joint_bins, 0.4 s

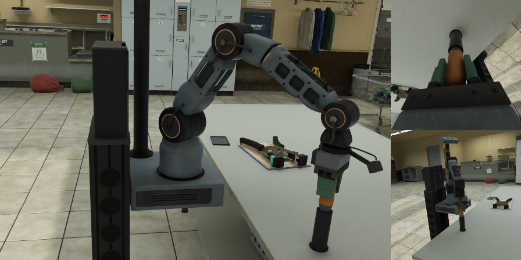R joints 50 26 95 1 59 0, 364 -365 166, 0 0 -100, -77 -64 0, 34. Torso joints 430. Base. Camera -151 -1150 567, 20 93 -29, 98 -20 5

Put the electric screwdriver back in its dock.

128 129 128 128 128 128 141 128 128 128 128
